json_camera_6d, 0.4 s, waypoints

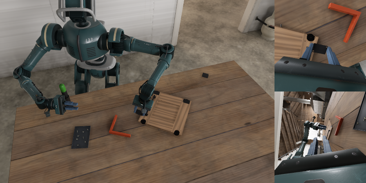R -362 87 1200, 99 10 -8, -5 89 45, 18. L 14 126 1248, -20 64 74, -94 -34 5, 46. Base. Camera 1847, 0 -68 -73
{"right": {"position": [-0.362, 0.087, 1.200], "rotation": [-0.117, 0.440, -0.890, -0.049, 0.893, 0.448], "gripper": 0.018}, "left": {"position": [0.014, 0.126, 1.248], "rotation": [-0.286, 0.689, -0.666, -0.938, -0.345, 0.046], "gripper": 0.046}, "base": [0.000, 0.000, 0.000]}

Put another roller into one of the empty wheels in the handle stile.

{"right": {"position": [-0.362, 0.088, 1.201], "rotation": [-0.117, 0.440, -0.890, -0.049, 0.893, 0.448], "gripper": 0.018}, "left": {"position": [0.044, 0.147, 1.270], "rotation": [-0.357, 0.692, -0.628, -0.934, -0.273, 0.230], "gripper": 0.034}, "base": [0.000, 0.000, 0.000]}
